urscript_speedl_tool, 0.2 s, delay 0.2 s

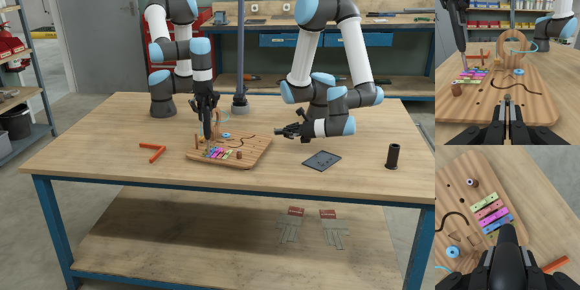R -78 587 1417, 1 100 -1, -81 0 -58, 30. L 229 696 1456, -90 21 37, 38 -1 93, 3. Camera 796, -2 46 89, 100 5 0

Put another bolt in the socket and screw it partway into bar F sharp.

speedl(in_tool([0.000, 0.000, -0.018, 0.00, 0.00, 0.00]), a=5) # right
rq_move(194) # right
speedl(in_tool([0.000, 0.000, 0.000, 0.00, 0.00, 0.00]), a=5) # left
rq_move(255) # left
